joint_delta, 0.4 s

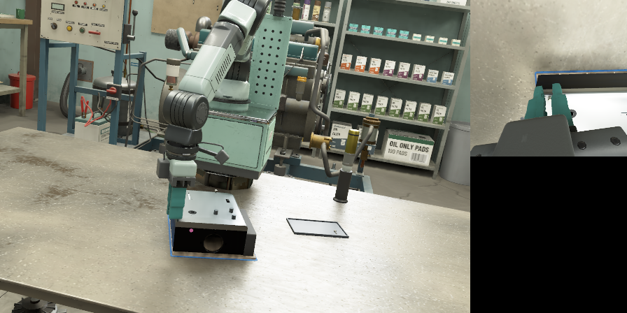R joints -17 60 -21 83 28 42 45, 562 7 94, 0 0 -100, -87 -50 0, 13. Camera 1536 284 501, -95 -16 -26, -20 97 14

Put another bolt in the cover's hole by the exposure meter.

R500503501498500499501501
